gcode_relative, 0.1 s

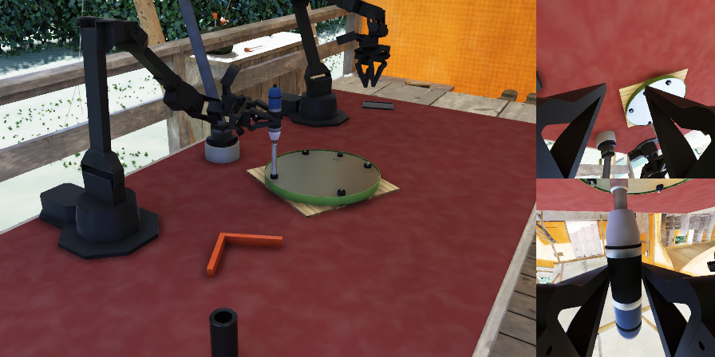R 242 -87 189, 90 42 -10, -42 91 2, 31. L 296 336 190, 12 -33 -94, 76 -58 30, 44. Camera 879 -1085 589, -50 75 -43, 83 55 0

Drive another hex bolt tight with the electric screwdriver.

T1 G91 G1 X0.0 Y0.2 Z-1.0 A-0.1 B0.1 C-0.1 S26.6
